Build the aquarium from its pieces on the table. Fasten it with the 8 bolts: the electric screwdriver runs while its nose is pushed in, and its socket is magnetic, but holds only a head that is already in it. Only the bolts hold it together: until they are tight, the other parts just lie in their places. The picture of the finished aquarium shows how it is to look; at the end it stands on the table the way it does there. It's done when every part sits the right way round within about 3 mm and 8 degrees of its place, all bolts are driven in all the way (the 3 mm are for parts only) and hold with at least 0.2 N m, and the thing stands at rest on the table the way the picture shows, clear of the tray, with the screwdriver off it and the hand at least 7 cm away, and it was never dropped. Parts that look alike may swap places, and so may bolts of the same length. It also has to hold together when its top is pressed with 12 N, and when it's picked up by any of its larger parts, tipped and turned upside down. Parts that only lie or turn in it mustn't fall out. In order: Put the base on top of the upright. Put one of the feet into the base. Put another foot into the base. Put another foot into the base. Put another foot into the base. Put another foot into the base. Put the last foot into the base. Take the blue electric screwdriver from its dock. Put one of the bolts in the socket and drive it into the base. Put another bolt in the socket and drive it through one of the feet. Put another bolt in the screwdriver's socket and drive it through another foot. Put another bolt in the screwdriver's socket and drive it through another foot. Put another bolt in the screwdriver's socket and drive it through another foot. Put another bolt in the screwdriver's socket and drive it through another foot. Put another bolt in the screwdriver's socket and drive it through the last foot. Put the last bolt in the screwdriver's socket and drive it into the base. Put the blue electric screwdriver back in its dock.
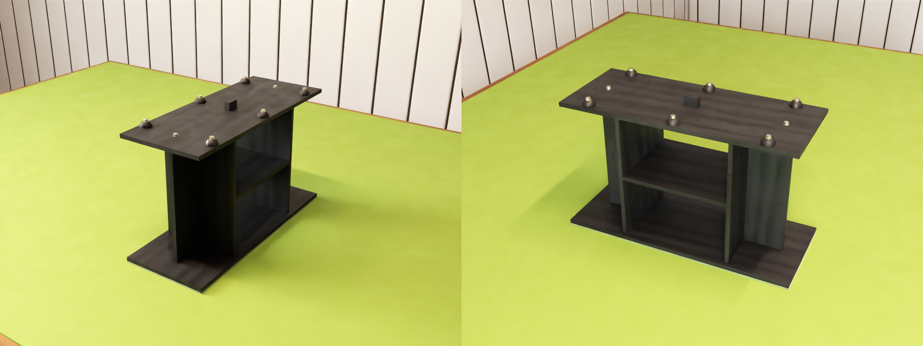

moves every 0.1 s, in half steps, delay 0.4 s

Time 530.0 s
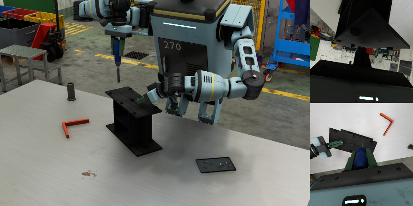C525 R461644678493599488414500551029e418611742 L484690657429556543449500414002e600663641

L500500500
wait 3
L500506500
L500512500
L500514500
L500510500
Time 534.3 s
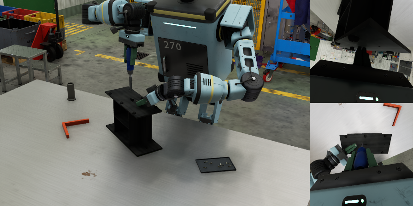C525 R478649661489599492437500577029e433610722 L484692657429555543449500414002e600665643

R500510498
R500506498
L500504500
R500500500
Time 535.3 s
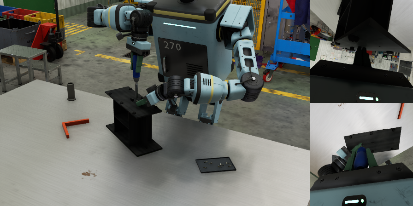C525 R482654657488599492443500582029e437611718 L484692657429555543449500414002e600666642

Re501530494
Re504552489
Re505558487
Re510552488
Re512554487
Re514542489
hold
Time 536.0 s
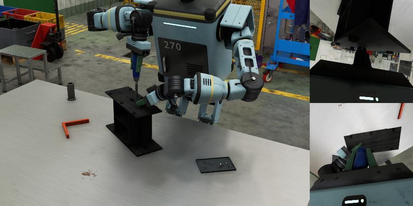C525 R482653657488599492443500582029e438620716 L484692657429556543449500414002e600665643

hold
hold
R500500500
hold
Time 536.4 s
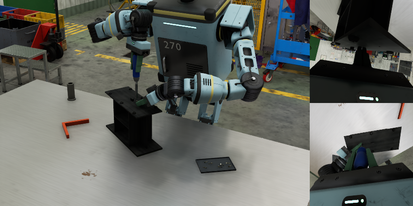C525 R482654657489599492443500582029e440629714 L484692657429555543449500414002e600666643

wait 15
R502504500
R504508501
R504510501 L502504500
R504508501
L500506500
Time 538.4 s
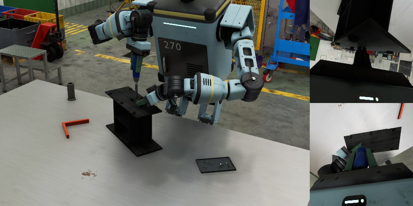C525 R482654657488599492443500582029e440629714 L484692657429555543449500414002e600666643

R502502500
R500502500
hold
R500502500
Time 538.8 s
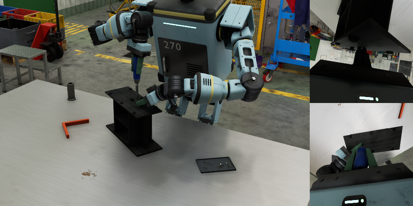C525 R483656657488599492443500582029e440630714 L484692657429555543449500414002e600666643

hold
R500502500
hold
hold
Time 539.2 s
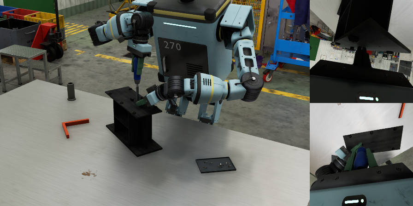C525 R483656657488599492443500582029e440630714 L484692657429555543449500414002e600666643

hold
hold
R500500498
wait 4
Re504516499
hold
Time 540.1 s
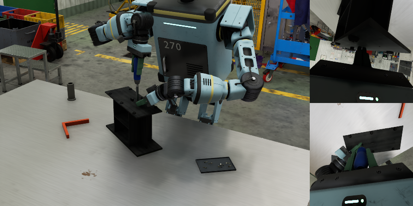C525 R483656657488599493443499582029e440630714 L484692657429555543449500414002e600666643

hold
hold
hold
hold
hold
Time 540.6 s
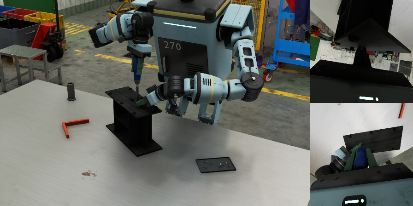C525 R483656657488599492443500582029e441632713 L484692657429555543449500414002e600665643

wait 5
R500502500500494500500
R500502498500488500500
R500502498500484500500
R500502498500484500500
R500500498500484500500
R500500498500486500500
R500500500500494500500
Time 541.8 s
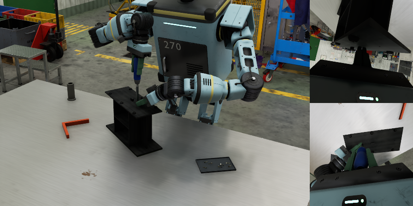C525 R483656657488599492440499580029e441632713 L484692657429556543449500414002e600665643

R500500502498502500500
hold
hold
hold
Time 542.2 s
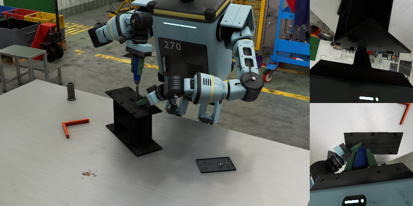C525 R483656657490599491430499572029e440632714 L484692657429555543449500414002e600666643

hold
Re504512497
hold
hold
hold
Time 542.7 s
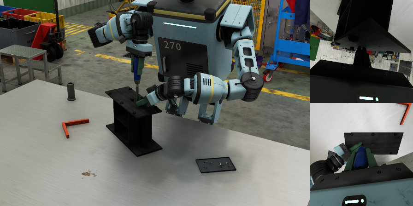C525 R483656657489599490432500573029e440632714 L484692657429555543449500414002e600665643

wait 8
R499502496502498500500
R499502496502492500500
R500502500500488500500
R498502502498484498500
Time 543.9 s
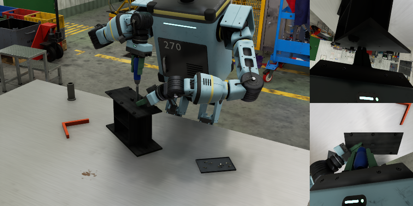C525 R483656657489599490432500573029e440634714 L484692657429555543449500414002e600666642

R498500498500484498500
R500502500500484500500
R502502500500488502500
R500500500500496500500
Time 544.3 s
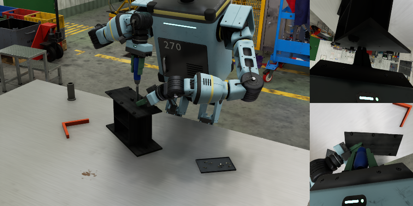C525 R483656657491599490426500567029e440634714 L484692657429556543449500414002e600666642

hold
R500500500500502500500
hold
hold
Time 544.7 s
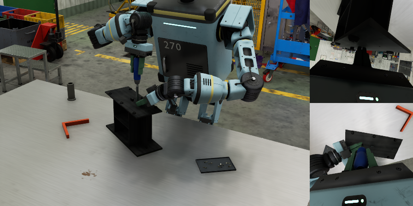C525 R483656657491599489421500561029e440634714 L484692657429556543449500414002e600666642

hold
Re506510499
hold
hold
hold
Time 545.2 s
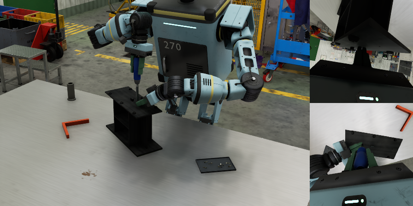C525 R483656657491599489421500561029e440634714 L484692657429555543449500414002e600666642

hold
hold
hold
hold
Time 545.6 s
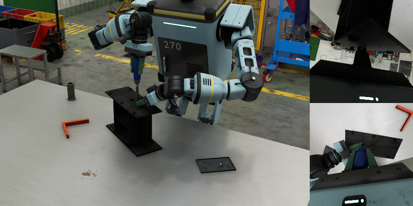C525 R483656657491599489421500562029e440635714 L484692657429555543449500414002e600665643

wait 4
R500502500500498500500
R500502500500492500500
R499502496502486500500
R499502496502484500500
R500502500500484500500
R500500502498484500500
R500500500500488500500
R499498496502498500500
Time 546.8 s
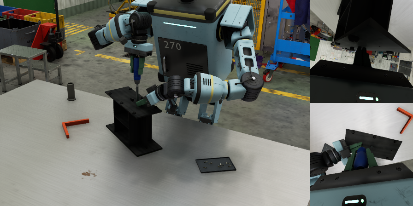C525 R483656657492599489416499554029e440635714 L484692657429556543449500414002e600665643

hold
hold
R500498502498502500500
hold
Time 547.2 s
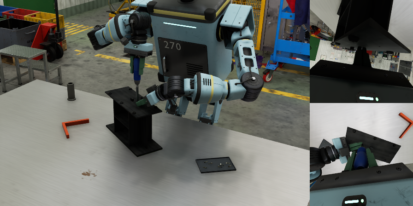C525 R483657657493599488412500547029e439635715 L484692657429555543449500414002e600665643

hold
Re504512497
hold
hold
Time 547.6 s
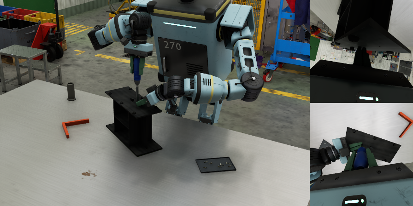C525 R483657657493599488413499549029e440635715 L484692657429555543449500414002e600665643

hold
hold
hold
hold
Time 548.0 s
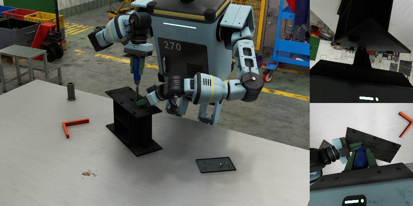C525 R483657657493599488413500549029e440637714 L484692657429555543449500414002e600666642

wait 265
L502504500
L502502500
hold
L500502500500500500514
L500502500500500500508
hold
R500500500
L502500500
L513488493
L529474484498504498500
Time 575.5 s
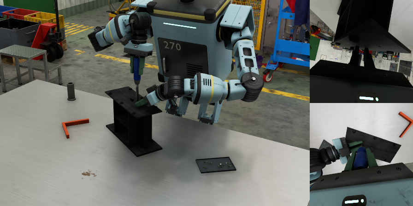C525 R483657657493599488413500549029e440636714 L484692657429555543449500414012e600666643

L553468471492524491500
R500496500 L574476463486548482500
R502482498e498478500 L579488458479566478500
R506470491e499456496 L577504458473578477500
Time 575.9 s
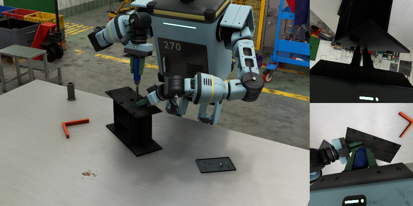C525 R483657657493599488413500549029e440637714 L485691657429556543449501414009e601665642

R522474469e515442485 L575510456470580482500
R538492445e536444474 L575514454468580484500
R542500443e542450475 L575510448465580489500
R534506454e533464481 L575512444464580495500
